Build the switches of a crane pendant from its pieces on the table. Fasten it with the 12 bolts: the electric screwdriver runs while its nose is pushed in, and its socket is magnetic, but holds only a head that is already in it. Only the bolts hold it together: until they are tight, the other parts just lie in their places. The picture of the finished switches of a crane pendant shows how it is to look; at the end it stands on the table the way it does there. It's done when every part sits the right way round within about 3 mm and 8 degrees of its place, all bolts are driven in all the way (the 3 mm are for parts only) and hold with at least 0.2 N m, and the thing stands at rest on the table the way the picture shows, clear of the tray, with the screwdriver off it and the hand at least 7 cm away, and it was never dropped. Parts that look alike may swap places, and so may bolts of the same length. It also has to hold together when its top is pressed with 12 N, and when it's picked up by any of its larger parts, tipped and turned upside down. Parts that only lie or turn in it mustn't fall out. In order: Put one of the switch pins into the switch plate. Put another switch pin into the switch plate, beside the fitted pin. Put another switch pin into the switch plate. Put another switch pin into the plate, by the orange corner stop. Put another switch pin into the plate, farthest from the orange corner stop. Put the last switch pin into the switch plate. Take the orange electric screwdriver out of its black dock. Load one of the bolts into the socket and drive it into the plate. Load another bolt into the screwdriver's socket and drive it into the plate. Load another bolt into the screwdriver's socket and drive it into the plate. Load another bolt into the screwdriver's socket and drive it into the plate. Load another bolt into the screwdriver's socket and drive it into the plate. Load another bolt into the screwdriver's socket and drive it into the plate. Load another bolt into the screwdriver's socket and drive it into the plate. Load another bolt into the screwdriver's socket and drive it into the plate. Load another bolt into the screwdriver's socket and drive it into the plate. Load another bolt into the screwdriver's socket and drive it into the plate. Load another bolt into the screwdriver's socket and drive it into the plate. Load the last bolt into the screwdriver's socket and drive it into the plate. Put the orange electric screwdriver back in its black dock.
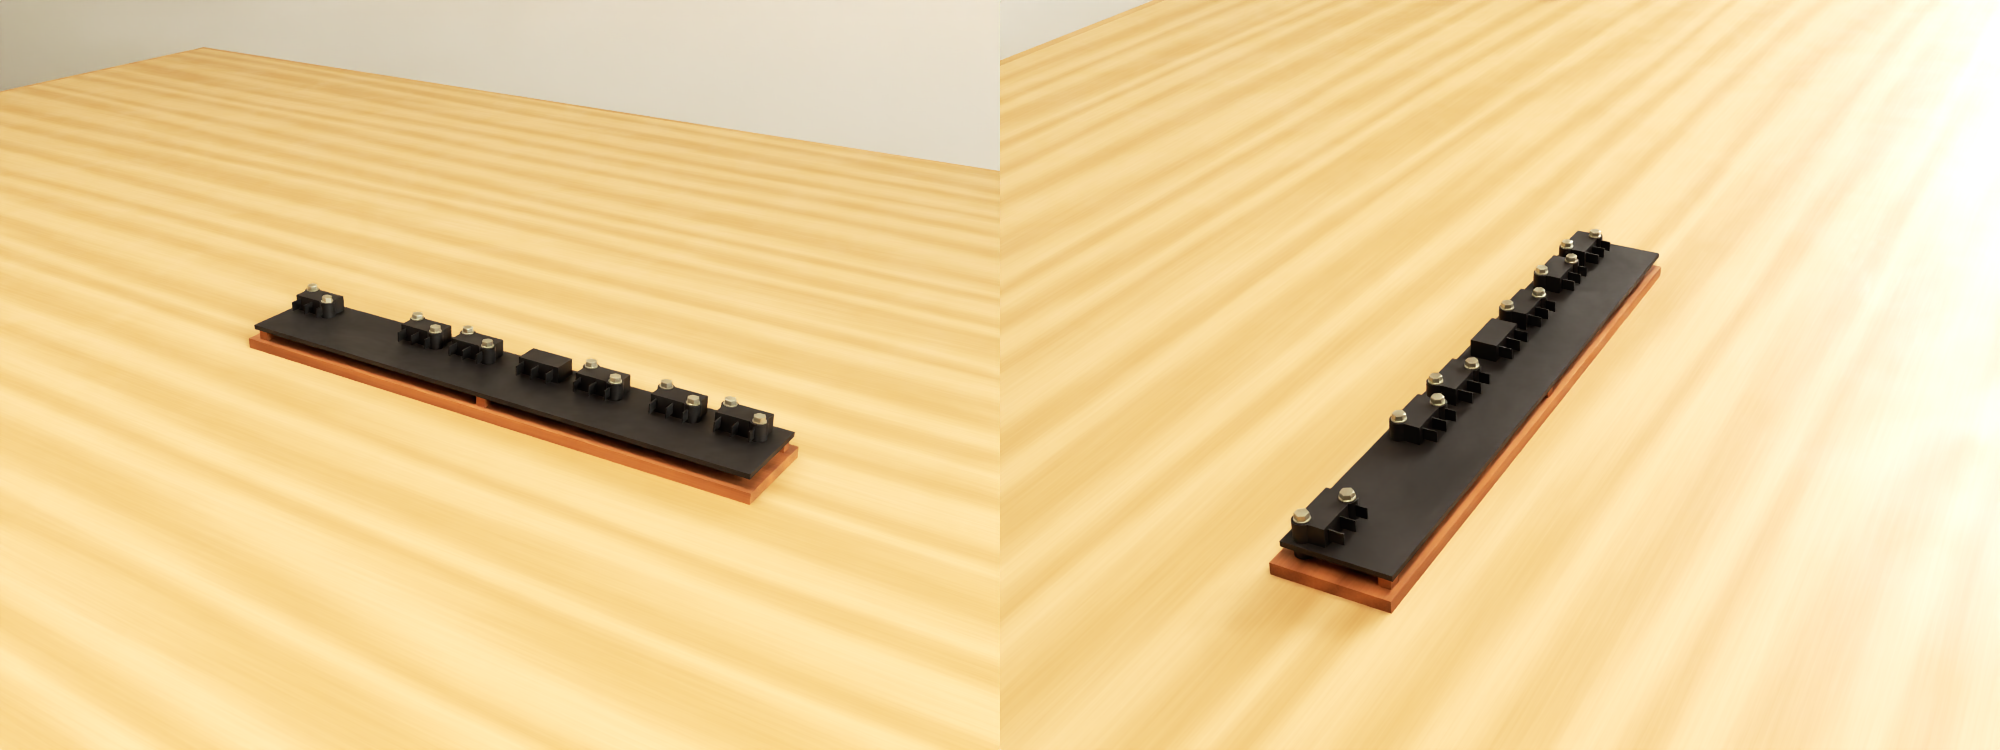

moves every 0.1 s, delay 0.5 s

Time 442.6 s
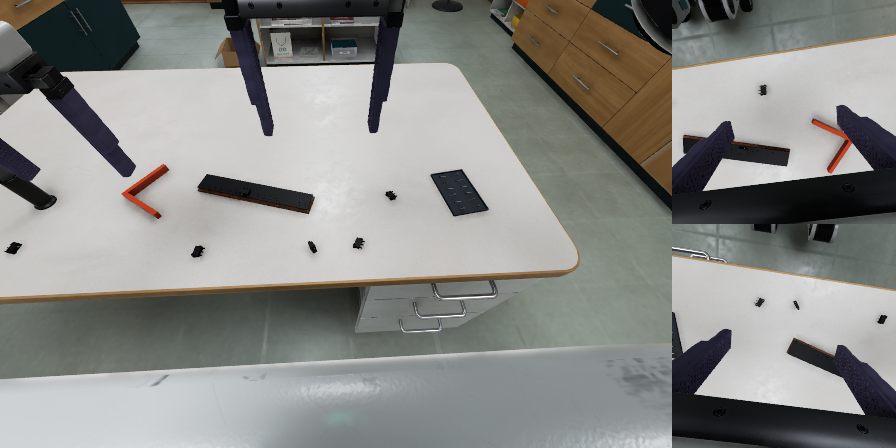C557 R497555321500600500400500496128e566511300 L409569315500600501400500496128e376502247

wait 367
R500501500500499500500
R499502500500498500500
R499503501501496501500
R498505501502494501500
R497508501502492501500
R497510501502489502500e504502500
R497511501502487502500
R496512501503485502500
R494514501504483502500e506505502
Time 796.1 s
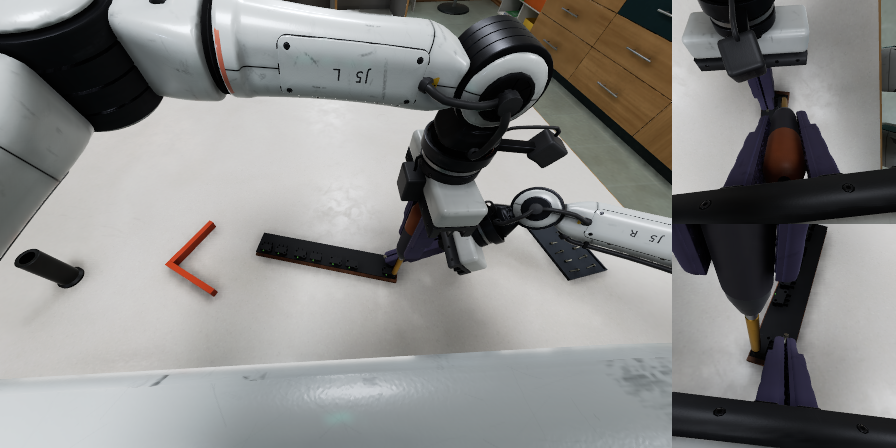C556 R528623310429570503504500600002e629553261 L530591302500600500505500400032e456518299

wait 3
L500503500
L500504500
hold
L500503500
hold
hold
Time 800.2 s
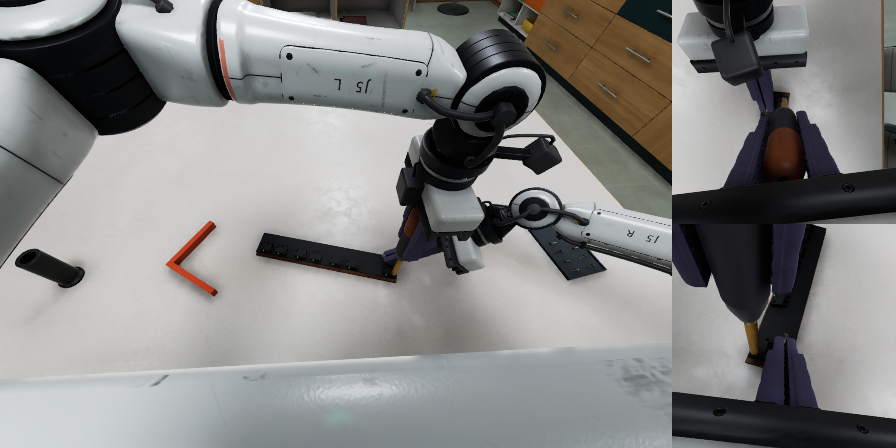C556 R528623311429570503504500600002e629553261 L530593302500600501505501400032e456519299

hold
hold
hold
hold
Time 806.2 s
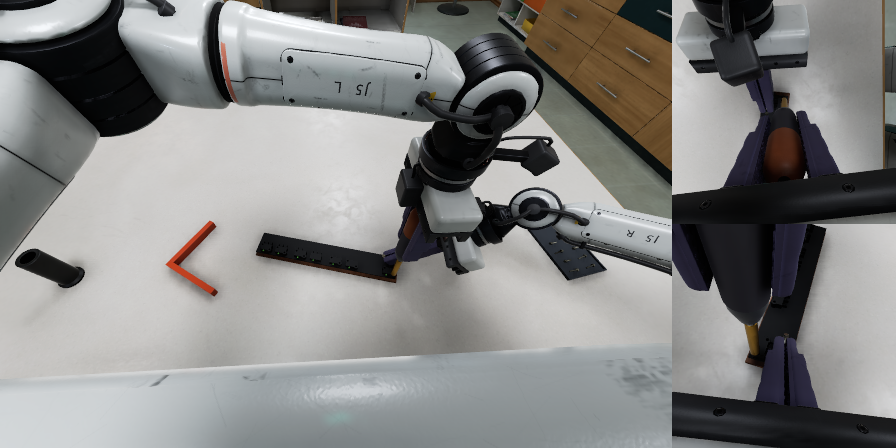C556 R528623311429570503504500600002e629553261 L530594302500600501505501400032e456520299

hold
hold
hold
hold
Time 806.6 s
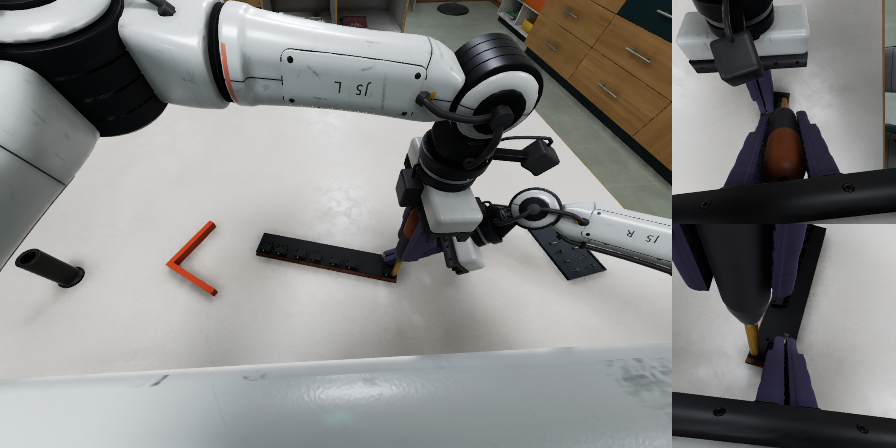C556 R528623311429570503504500600002e629553261 L530594302500600501505501400032e456520299

hold
hold
hold
hold
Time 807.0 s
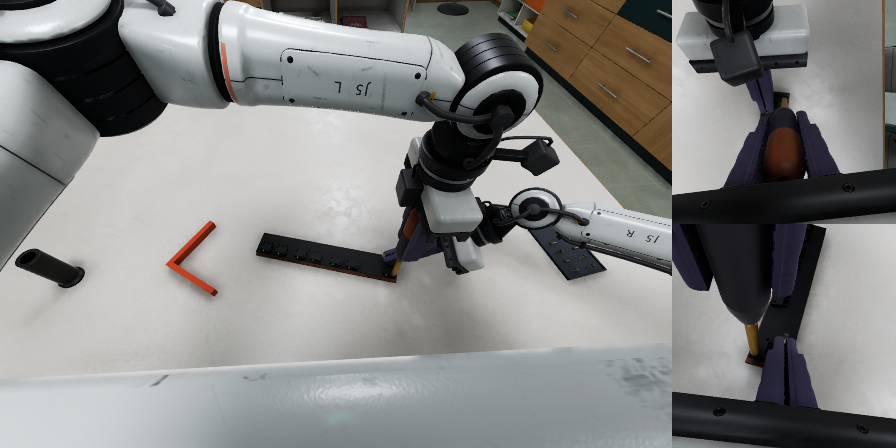C556 R528623311429570503504500600002e629553261 L530594302500600501505501400032e456520299

hold
hold
hold
hold
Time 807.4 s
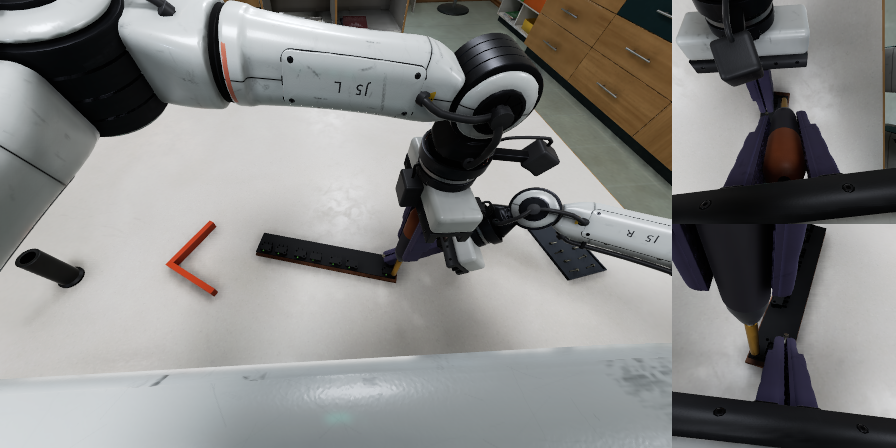C556 R528623311429570503504500600002e629553261 L530594302500600501505501400032e456520299

hold
hold
hold
hold
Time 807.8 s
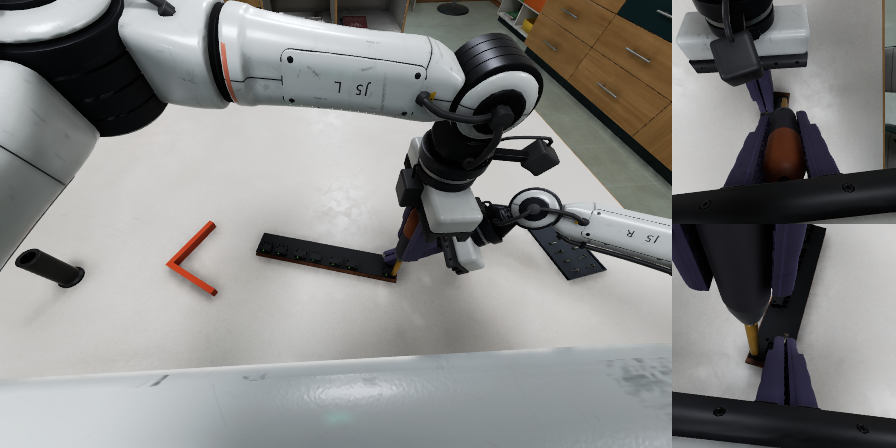C556 R528623311429570503504500600002e629553261 L530594302500600501505501400032e456520299

hold
hold
hold
hold
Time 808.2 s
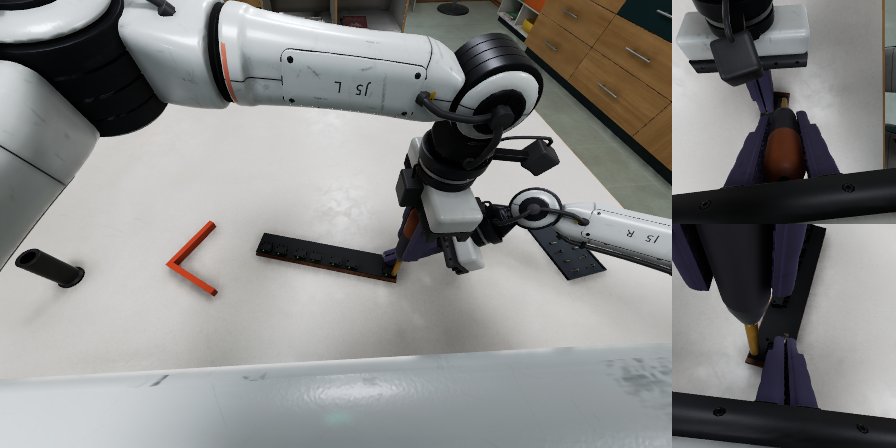C556 R528623311429570503504500600002e629553261 L530594302500600501505501400032e456520299

hold
hold
hold
hold
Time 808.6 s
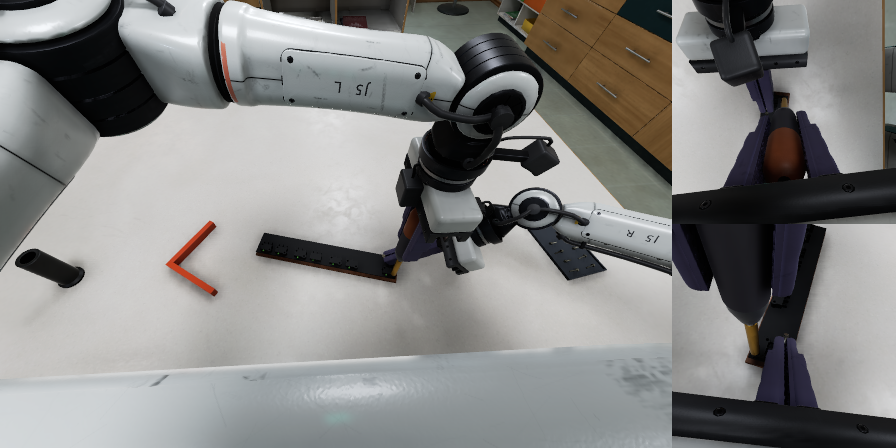C556 R528623311429570503504500600002e629553261 L530594302500600501505501400032e456520299

hold
hold
hold
hold
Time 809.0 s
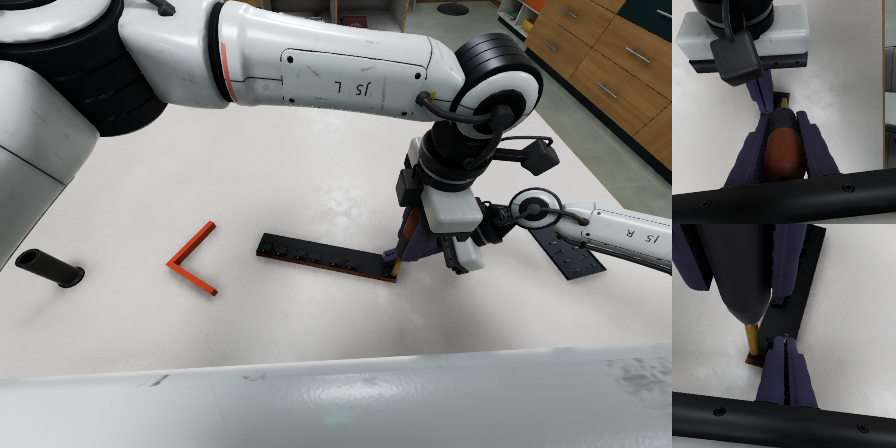C556 R528623311429570503504500600002e629553261 L530594302500600501505501400032e456520299

hold
hold
hold
hold
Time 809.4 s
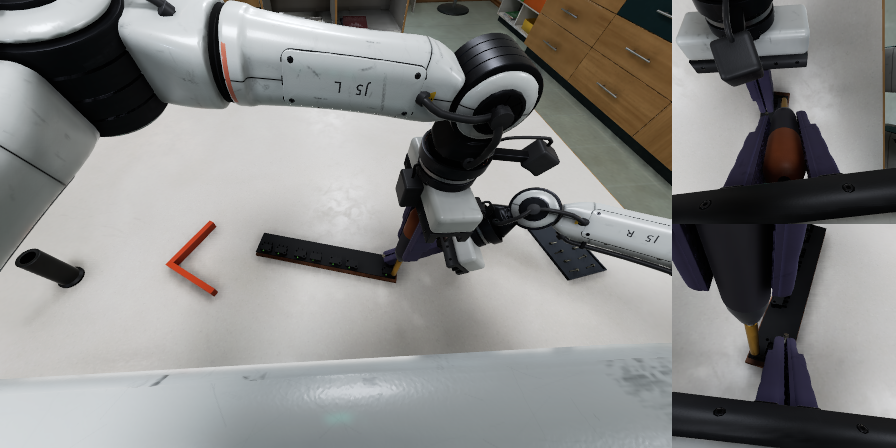C556 R528623311429570503504500600002e629553261 L530594302500600501505501400032e456520299

hold
hold
hold
hold
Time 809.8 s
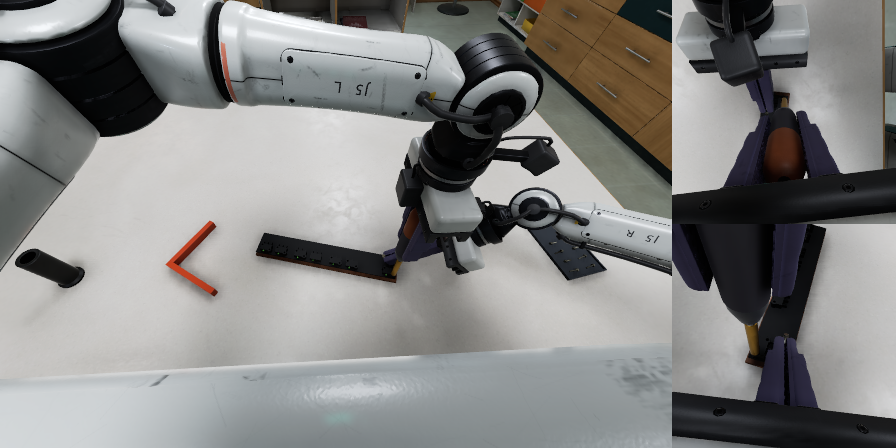C556 R528623311429570503504500600002e629553261 L530594302500600501505501400032e456520299

hold
hold
hold
hold
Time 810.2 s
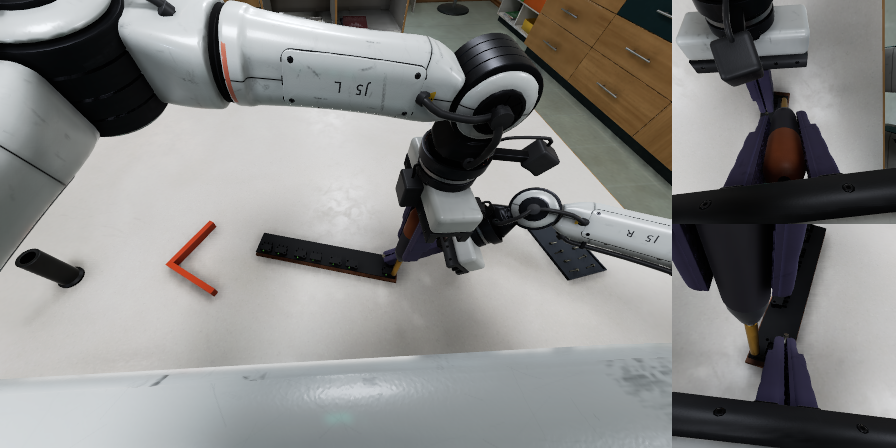C556 R528623311429570503504500600002e629553261 L530594302500600501505501400032e456520299

hold
hold
hold
hold
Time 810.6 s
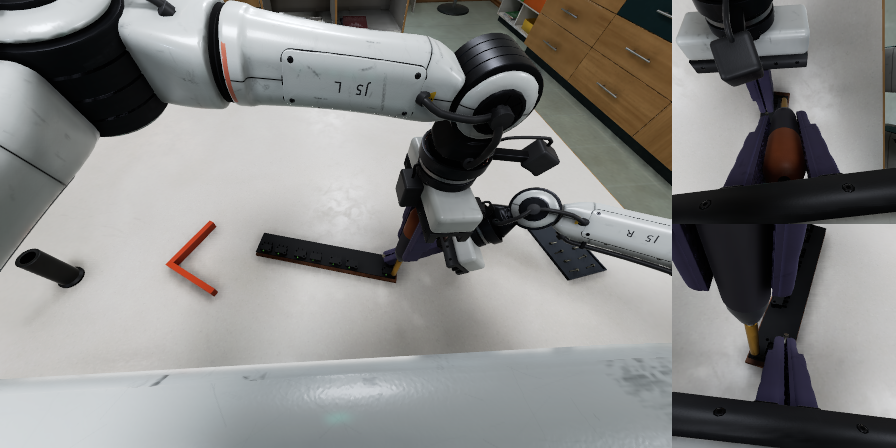C556 R528623311429570503504500600002e629553261 L530594302500600501505501400032e456520299

hold
hold
hold
hold
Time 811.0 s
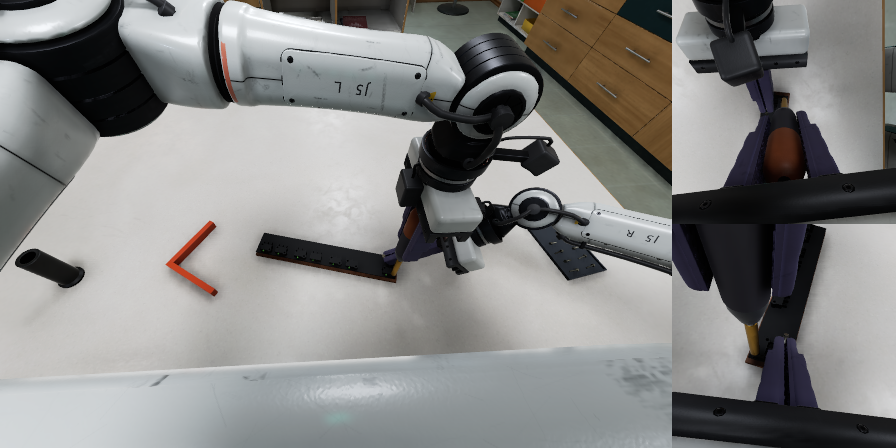C556 R528623311429570503504500600002e629553261 L530594302500600501505501400032e456520299

hold
hold
hold
hold
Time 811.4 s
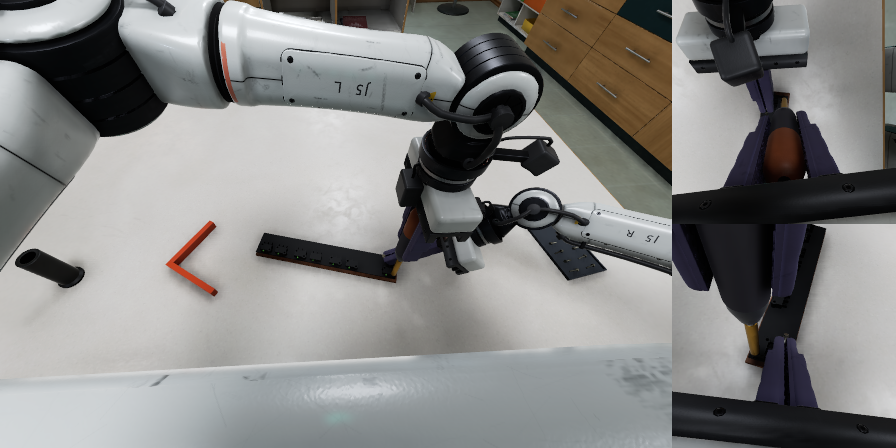C556 R528623311429570503504500600002e629553261 L530594302500600501505501400032e456520299

hold
hold
hold
hold
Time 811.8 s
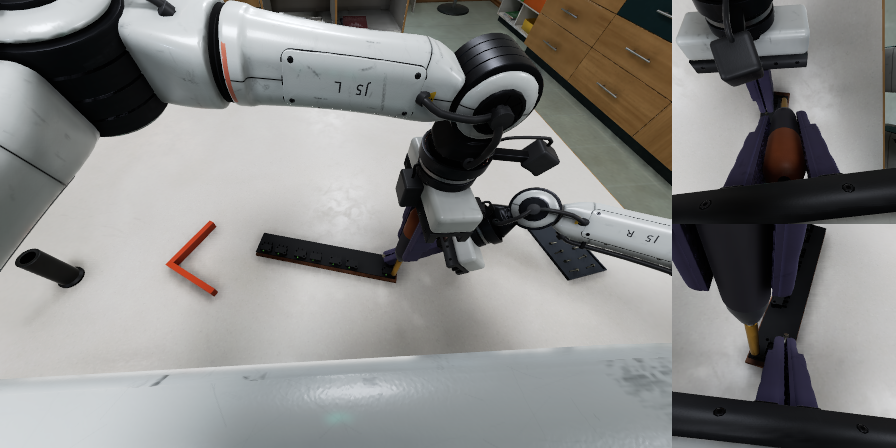C556 R528623311429570503504500600002e629553261 L530594302500600501505501400032e456520299

hold
hold
hold
hold
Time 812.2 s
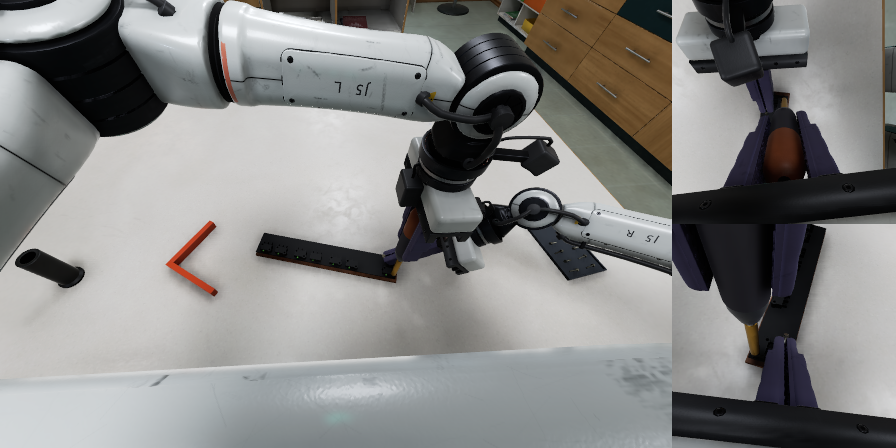C556 R528623311429570503504500600002e629553261 L530594302500600501505501400032e456520299

hold
hold
hold
hold
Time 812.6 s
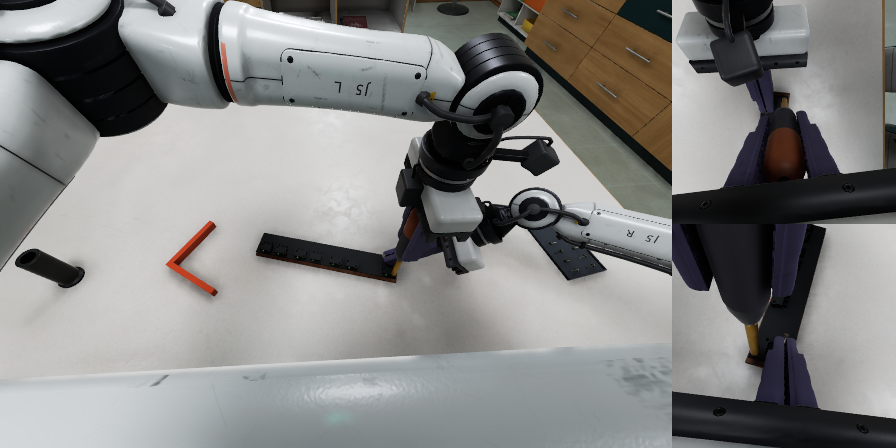C556 R528623311429570503504500600002e629553261 L530594302500600501505501400032e456520299

hold
hold
hold
hold
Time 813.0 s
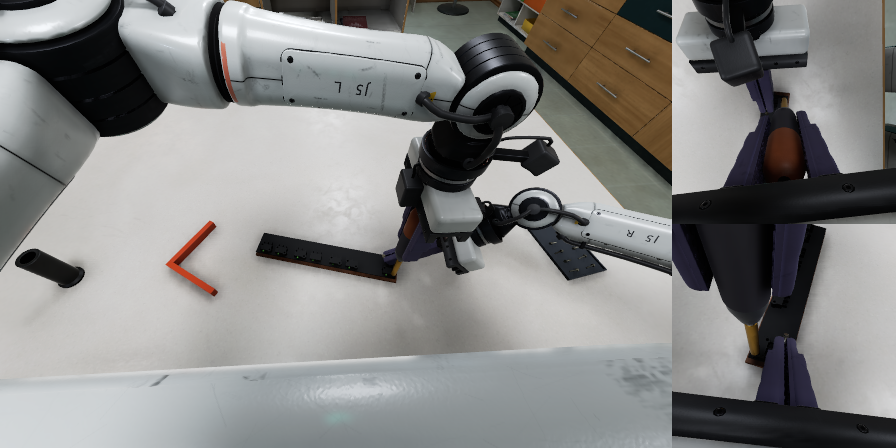C556 R528623311429570503504500600002e629553261 L530594302500600501505501400032e456520299

hold
hold
hold
hold
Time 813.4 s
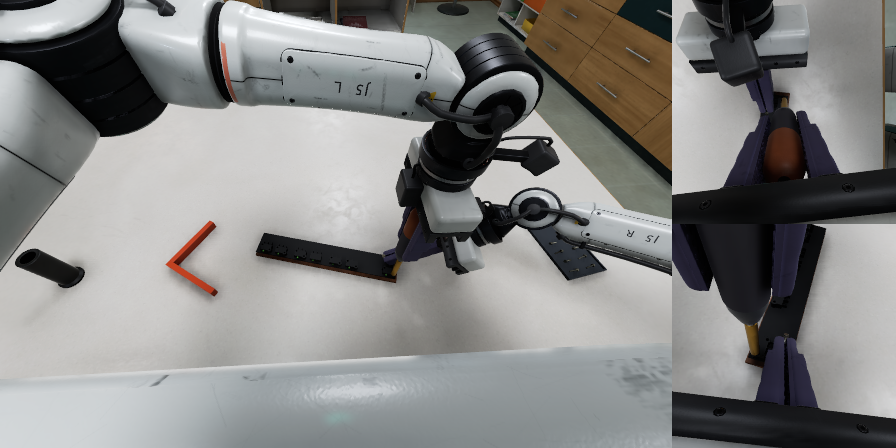C556 R528623311429570503504500600002e629553261 L530594302500600501505501400032e456520299

hold
hold
hold
hold
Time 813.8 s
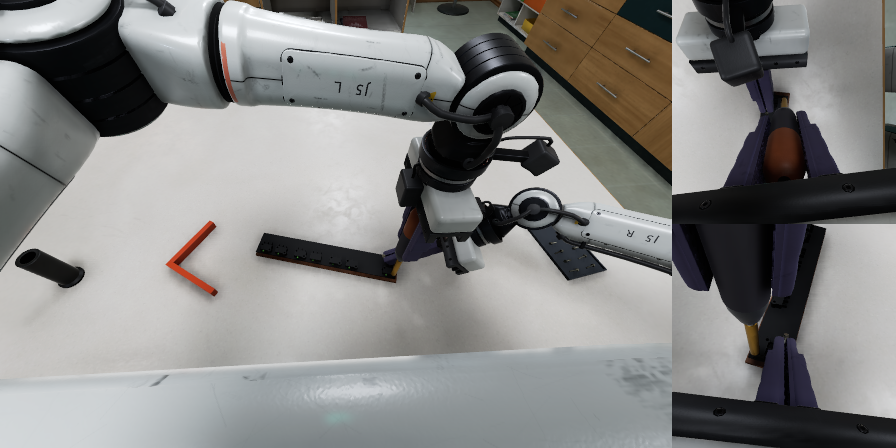C556 R528623311429570503504500600002e629553261 L530594302500600501505501400032e456520299

hold
hold
hold
L500504500
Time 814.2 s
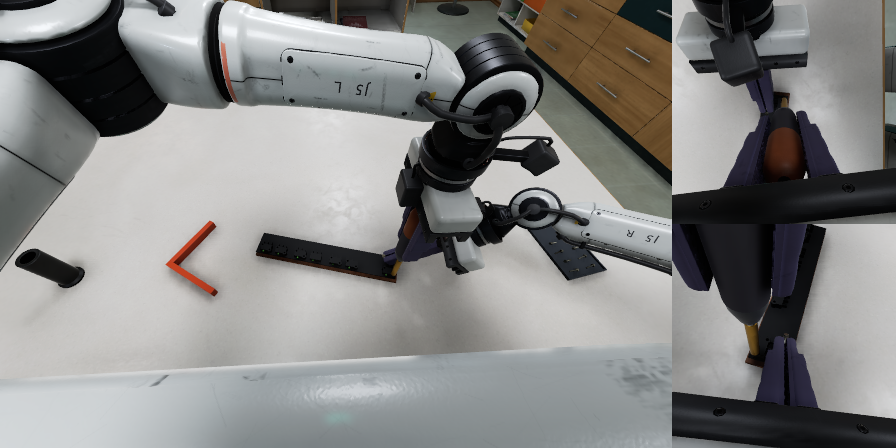C556 R528623311429570503504500600002e629553261 L530594302500600501505501400032e456520299

L501502500
L500497500
L500492500
L500488500
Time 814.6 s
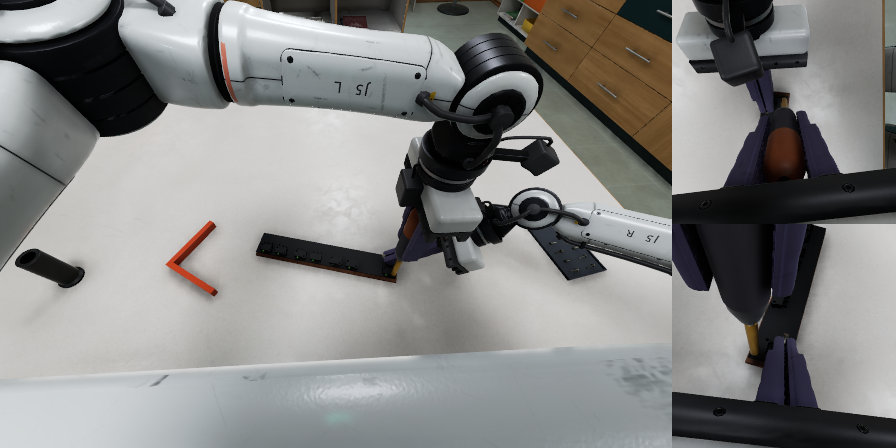C556 R528623311429570503504500600002e629553261 L530594302500600501505501400032e456520299

L500482500
R502506499 L500480501499499500500
R503503499 L499479502500497500500
R504498499 L498481503500488500500
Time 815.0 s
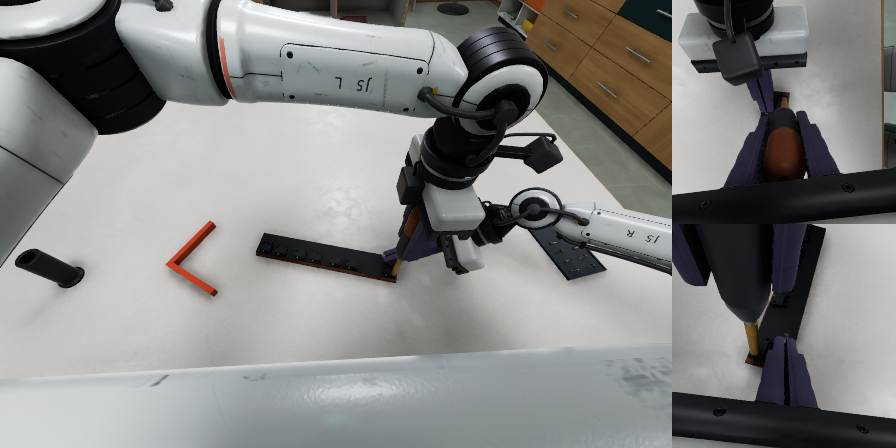C556 R528623311429570503504500600002e629553261 L530593302499600501505501400032e456519299

R506492499 L497485502500476500500
R504487499500500503500 L496487504500463500500
R503487498500499507500 L495487505500454500500
R502489496500499514500 L494487506500449500500
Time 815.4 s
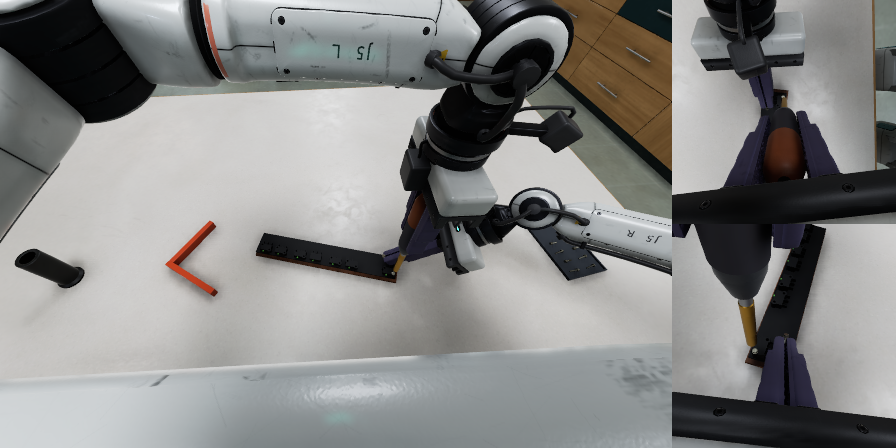C556 R528623311429570503504500600002e629553261 L530587302500600500505500400032e456516298

R501490494501500521500 L494487505500449500500
R501490494501501524500 L494488504500452501500
R500490494501500526500 L495489503500459501500
R500490493501500526500 L497492502500473500500
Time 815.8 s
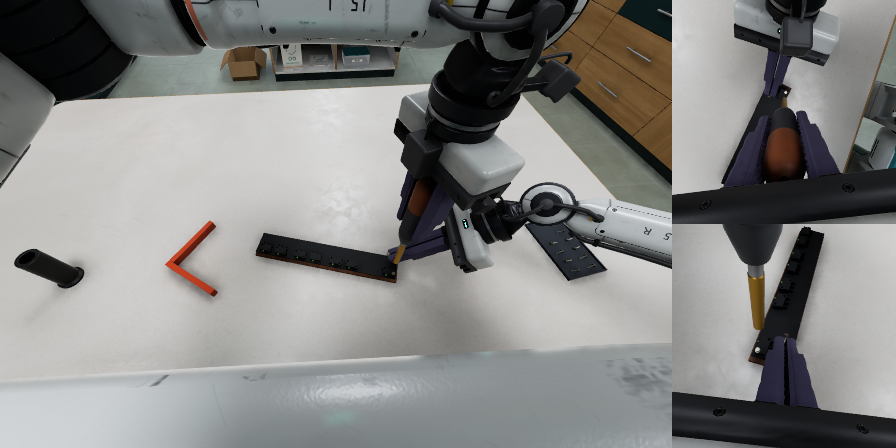C556 R530619310427568503504500600002e631551259 L529579303500600500548500412032e454512297

R500490494501500524500 L499496501500486500500
R498491496501500518500 L500499500500494500500
R494494497501500511500
R490496498501500505500 L500499500
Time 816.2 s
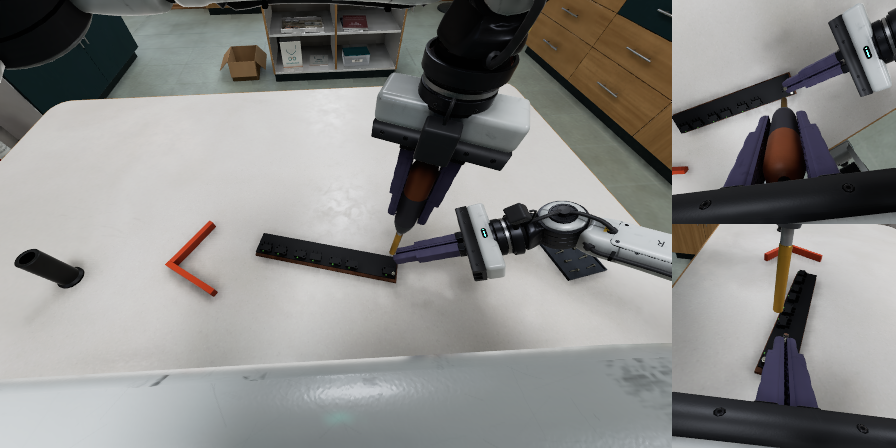C556 R530614308410543503504501600002e633553252 L526574305500600499595500468032e452506296

R488496500
R490498500
R494499500
hold
